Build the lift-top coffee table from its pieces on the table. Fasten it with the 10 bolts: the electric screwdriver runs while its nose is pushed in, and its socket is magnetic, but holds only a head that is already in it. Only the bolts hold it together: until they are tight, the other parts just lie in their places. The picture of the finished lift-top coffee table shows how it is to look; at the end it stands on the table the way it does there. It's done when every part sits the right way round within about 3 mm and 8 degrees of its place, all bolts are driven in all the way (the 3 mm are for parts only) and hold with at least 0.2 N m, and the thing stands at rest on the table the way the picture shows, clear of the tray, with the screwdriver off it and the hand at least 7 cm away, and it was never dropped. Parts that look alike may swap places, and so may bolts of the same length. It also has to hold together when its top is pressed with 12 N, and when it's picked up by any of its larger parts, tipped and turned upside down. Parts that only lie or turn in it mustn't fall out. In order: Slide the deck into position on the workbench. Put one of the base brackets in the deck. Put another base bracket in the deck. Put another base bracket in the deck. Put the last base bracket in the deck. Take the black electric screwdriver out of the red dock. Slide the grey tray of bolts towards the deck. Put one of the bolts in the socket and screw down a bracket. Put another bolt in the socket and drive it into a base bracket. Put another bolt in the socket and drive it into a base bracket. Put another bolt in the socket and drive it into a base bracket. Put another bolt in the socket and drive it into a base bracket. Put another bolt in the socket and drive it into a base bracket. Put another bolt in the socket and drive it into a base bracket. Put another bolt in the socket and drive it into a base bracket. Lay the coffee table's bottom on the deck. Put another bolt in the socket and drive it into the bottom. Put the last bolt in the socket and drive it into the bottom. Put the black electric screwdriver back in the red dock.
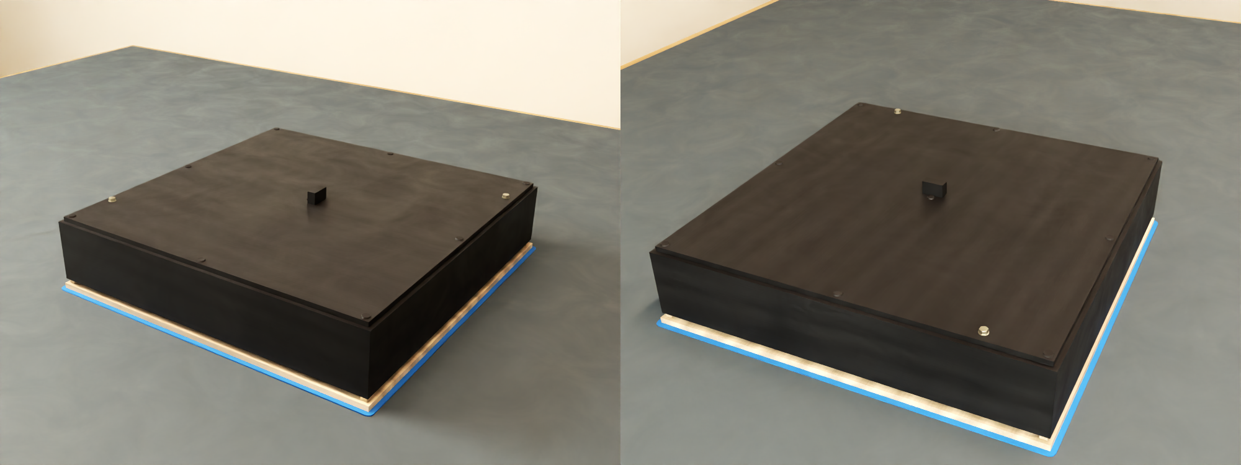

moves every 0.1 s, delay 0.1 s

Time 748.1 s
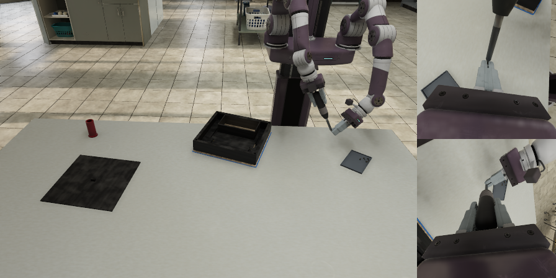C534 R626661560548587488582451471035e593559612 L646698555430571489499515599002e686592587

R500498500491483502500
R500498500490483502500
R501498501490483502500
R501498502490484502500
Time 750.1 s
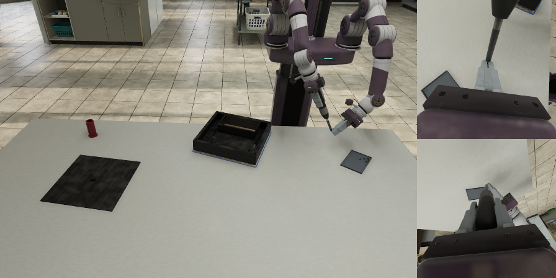C534 R627661560547587487545488588035e593564618 L646698555430571489499515599001e686592587

R500499502491483502500
R500499502491483502500
R500499502491484502500
R500498501492486501500
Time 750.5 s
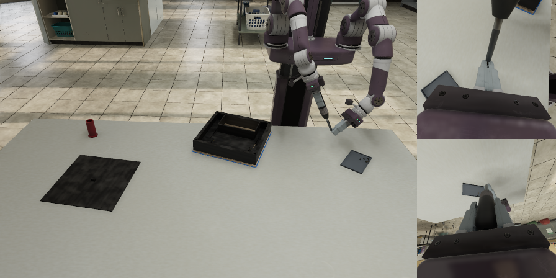C534 R627661560547587487523502597035e593566619 L646698555430571489499515599002e686592587

R500498501496492501500
R500498501499497500500
hold
hold
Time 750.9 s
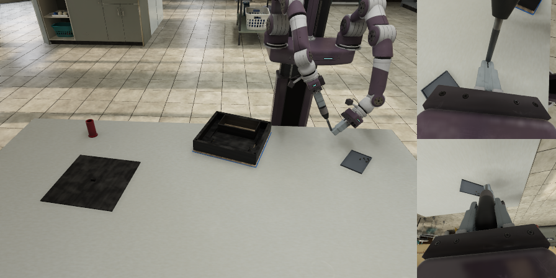C534 R627661560547587487512508599035e593566619 L646698555430571489499515599001e686592587

Re501494492
hold
hold
hold
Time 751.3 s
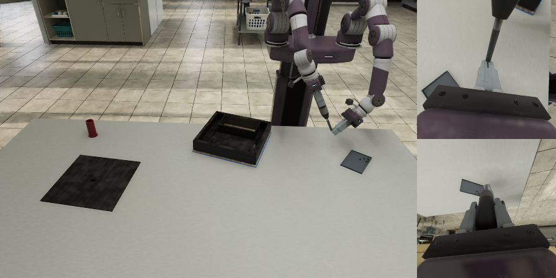C534 R627661560547587487512508599035e593564618 L646698555430571489499514599001e686592587

hold
R500498502
hold
hold
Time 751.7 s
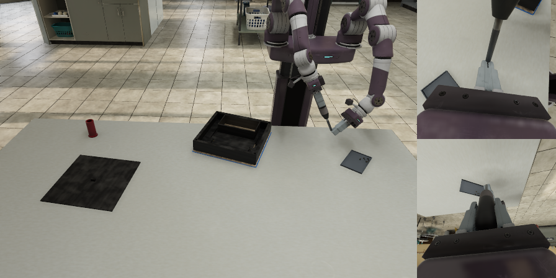C534 R627661560547587487513508599035e593565618 L646697555430571489499515599001e686592587

hold
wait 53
L499500501500500500514
L499500501500500500509
hold
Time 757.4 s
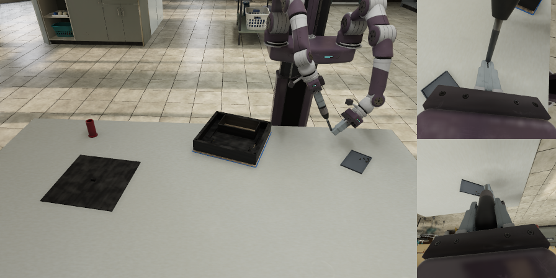C534 R627662560547587487513508599035e593565618 L646698555430571489499515599005e686592587

hold
L501499501
L503498501
L507497501499501499500
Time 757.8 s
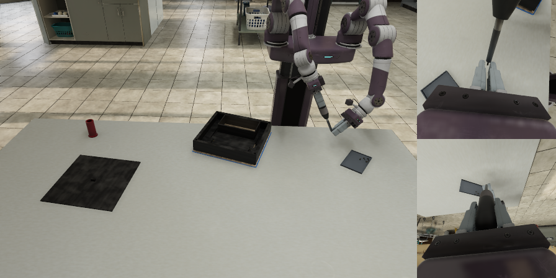C534 R627661560548587488512507599035e593565618 L647698555430571489499514599010e687592587

R498495502 L512498500496503496500
R495492502500501500500e498493499 L516502498492508492500
R487491502501505500500 L520508494488515486500
R478492503503509501500e493484497 L522513489486521481497
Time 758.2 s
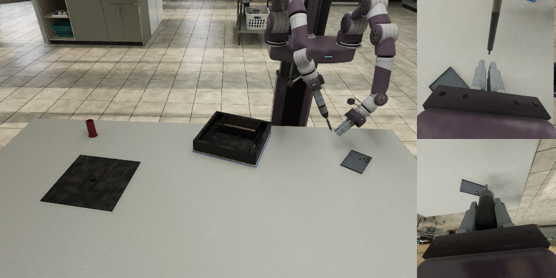C534 R625659560547587487515507599035e592562618 L653699553437577489512524596010e688591587

R464495504505515503500e489481496 L523517487489527478504
R453496503507520504500 L525515483491531476500
R445500506509524504500 L529514481492534474500
R443500507510526504500 L531509478490536474500
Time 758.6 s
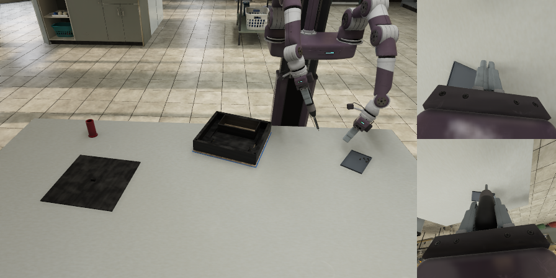C534 R610658561540590484536500593035e588556618 L662705548457590497552527581004e686591583

R442498508510527504500 L531503475486537474500
R444498509510527504500 L529499475483535475500
R453499509508523503500 L524497478482527479500
R464499508506518502500 L518496482482520483500e492494505
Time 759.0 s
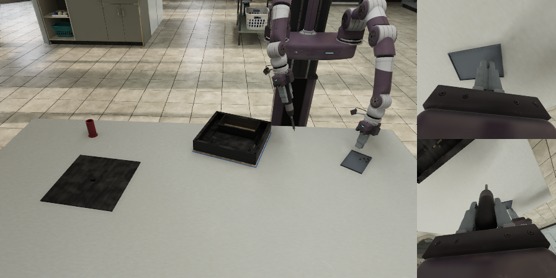C534 R587658564530594484568491573035e580552618 L675707538488599492591514540004e682591579

R468498508505516502500 L516496484482517484500
R464497509505517503500e488497502 L512499486482513487500
R457499512506520503500 L507504488482509491500
R452498514506523503500 L505505492484506494500
